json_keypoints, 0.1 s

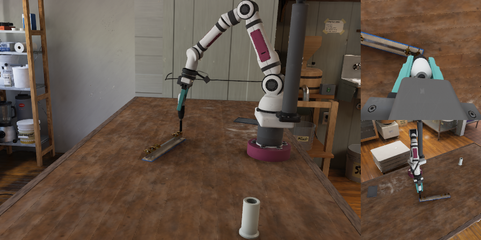R 376 -144 151, 23 -1 -97, -16 -99 -3, 30. Camera 251 1308 470, 8 -96 -25, -100 -9 2
{"arm": {"points": [348.4, -142.3, 267.2, 380.3, -119.2, 151.2, 372.2, -168.7, 149.9]}}

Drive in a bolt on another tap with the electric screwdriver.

{"arm": {"points": [348.0, -142.0, 263.9, 379.2, -124.4, 147.7, 372.7, -164.0, 146.8]}}
